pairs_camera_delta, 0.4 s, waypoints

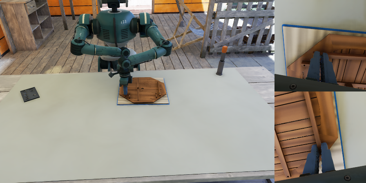R -81 -75 1493, 2 90 44, -100 3 -2, 7. L -75 4 1357, 1 84 55, 13 -54 83, 5. Base. Camera 793, -1 -83 -55

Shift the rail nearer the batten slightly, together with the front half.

R: position x=-8 y=-3 z=-4 rotation rx=-0.2 ry=-0.1 rz=-0.4 grip=-7 | L: position x=+2 y=+19 z=+13 rotation rx=+0.9 ry=-2.4 rz=-1.6 grip=-5 | base forward=+0 left=+0 turn_left=+0.0
